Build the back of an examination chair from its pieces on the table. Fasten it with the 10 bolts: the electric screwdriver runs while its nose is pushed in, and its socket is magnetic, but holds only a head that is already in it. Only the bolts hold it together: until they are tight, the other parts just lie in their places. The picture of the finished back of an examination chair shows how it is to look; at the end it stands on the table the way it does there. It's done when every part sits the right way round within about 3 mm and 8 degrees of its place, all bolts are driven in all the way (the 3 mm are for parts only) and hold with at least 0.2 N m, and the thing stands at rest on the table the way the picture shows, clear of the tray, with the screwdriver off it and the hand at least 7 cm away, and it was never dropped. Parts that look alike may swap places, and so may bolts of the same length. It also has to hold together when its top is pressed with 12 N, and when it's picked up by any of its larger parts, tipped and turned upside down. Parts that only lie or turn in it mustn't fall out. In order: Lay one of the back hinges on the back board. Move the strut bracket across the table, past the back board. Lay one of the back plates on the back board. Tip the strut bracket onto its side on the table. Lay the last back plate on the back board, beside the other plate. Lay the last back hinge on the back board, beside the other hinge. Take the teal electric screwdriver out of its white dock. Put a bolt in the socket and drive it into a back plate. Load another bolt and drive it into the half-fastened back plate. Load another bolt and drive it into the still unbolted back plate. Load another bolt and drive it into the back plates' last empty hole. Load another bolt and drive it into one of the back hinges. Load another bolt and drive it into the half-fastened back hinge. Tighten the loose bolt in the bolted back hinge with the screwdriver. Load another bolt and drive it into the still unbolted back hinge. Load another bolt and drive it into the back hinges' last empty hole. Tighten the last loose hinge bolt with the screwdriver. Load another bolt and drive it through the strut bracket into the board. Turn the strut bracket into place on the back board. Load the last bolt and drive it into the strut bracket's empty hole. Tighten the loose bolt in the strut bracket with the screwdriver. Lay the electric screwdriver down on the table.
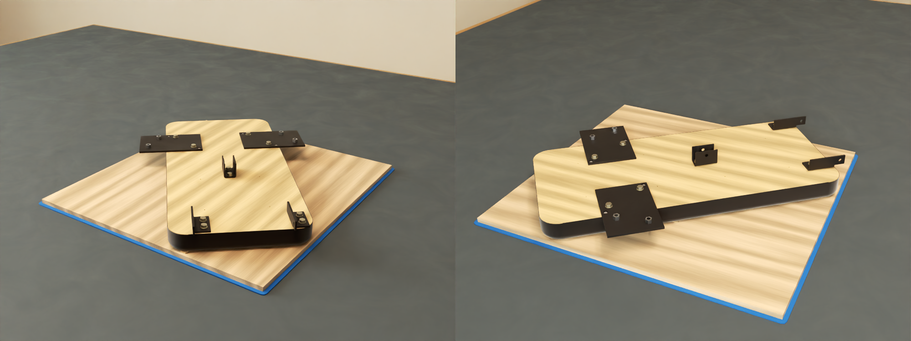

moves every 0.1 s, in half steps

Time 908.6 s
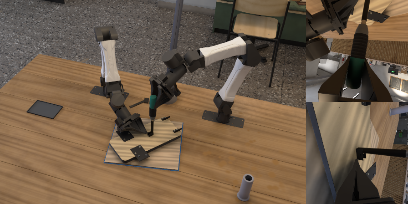C540 R497778529558555439535416459000 L499736529426549453556506417030

hold
hold
hold
hold
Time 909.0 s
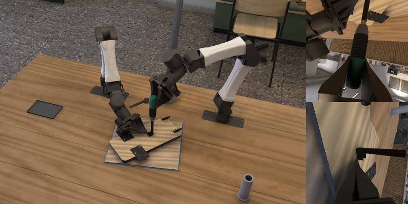C540 R497778529558555439535416459000 L499736529427549453557506418030

L574624522511506442500
L548582513506504461500
L526538507502504480500
L503494501497504499500
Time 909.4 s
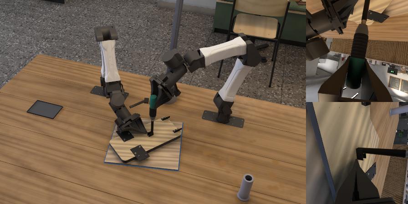C540 R497778529558555439535416459000 L499735529426548452557506418030

L491476499496504506500
L489474500496504506500
L490476502497504508500
hold
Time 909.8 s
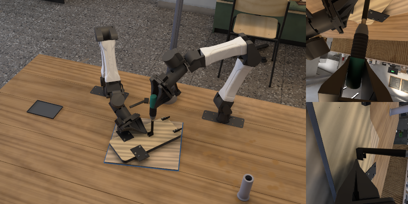C540 R497778529558555439535416459000 L499734528426547452557506418030

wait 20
L497484503496502506500
L509500505495500504500
L518508508493500505500
L523510508492500507500
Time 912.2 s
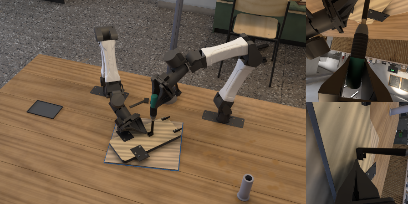C540 R497778529558555439535416459000 L500734529425544451557506418030

L520510507493500505500
L516510507494500502500
L517530506497500488500
L525564509501502470500
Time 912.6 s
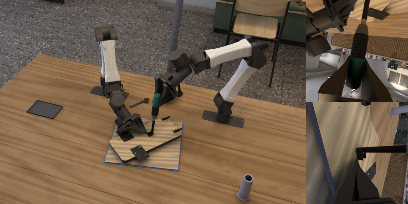C540 R497778529558554439535416459000 L502734531423540450557507418030

L540604514509504447500
L561646518518506422500
L570660517525506412500
L565650517524506415500
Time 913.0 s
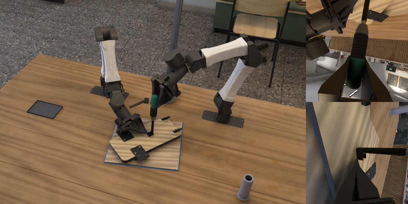C540 R497778529558554439535416459000 L500737530427548451559506419030

L541606509520508432500
L499540492512508461500
L482508488509508479500
L485504489506506489500
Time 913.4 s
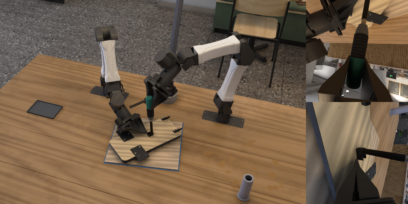C540 R497778529558554439535416459000 L495735526432556453559505419030

L503514497507506491500
L524538505507506486500
L554578517508506473500
L593626531512506454500
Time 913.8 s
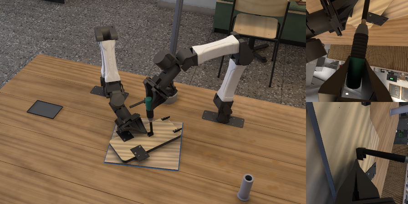C540 R497778529558554439535416459000 L495736526431557455558506419030

L615650539512506443500
L624654540510504444500
L602618532503502460500
L556550516494498490500
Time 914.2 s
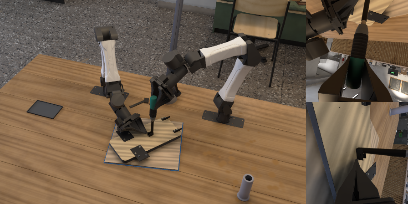C540 R497778529558555439535416459000 L500736529425547453556508418030

L529518508490498502500
L518510508490498502500
L516526508494498490500
L523562508501500470500
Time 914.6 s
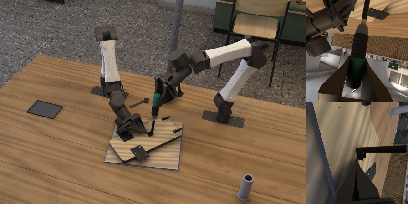C540 R497778529558554439535416459000 L502734531423540450557506418030

L538602508509502449500
L562644514518504423500
L571658516523504413500
L566650514524506415500
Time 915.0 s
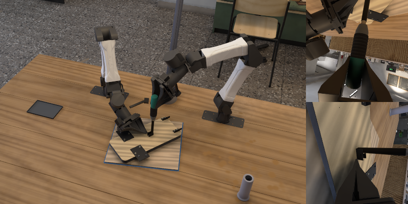C540 R497778529558554439535416459000 L500737530427548451558506419030

L540610508520508432500
L500550494513508462500
L483520490509506479500
L485512491507506486500
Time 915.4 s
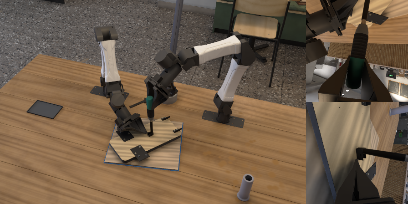C540 R497778529558555439535416459000 L495736527431555453559505420030

L498520496506506489500
L522544506508504484500
L552584517510504472500
L590632530513506453500
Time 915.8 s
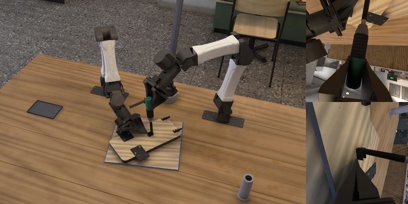C540 R497778529558554439535416459000 L495736526431556455558506419030

L613654538512506443500
L622660541511504442500
L600622533503502460500
L554554517494500490500
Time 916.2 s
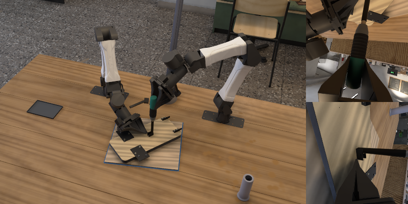C540 R497778529558555439535416459000 L500736529425547453557508418030

L521512504492498501500
L497494499494498500500
L483488494497498499500
L475484486502498495500
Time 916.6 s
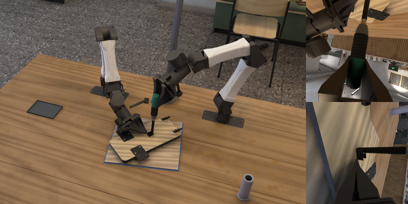C540 R497778530558555439535416459000 L501734530424543451557506418030

L472484485505500496500
hold
hold
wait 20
L488478496
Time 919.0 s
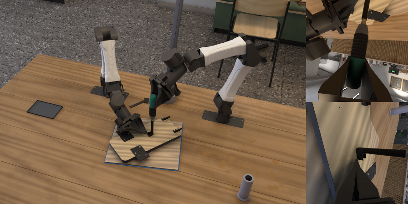C540 R497778529558554439535416459000 L499734528426547452557505418030

L486470497499500509500
L486462497499500513500
L487452499497500519500
L506436509488500539500
L528418521479498560500
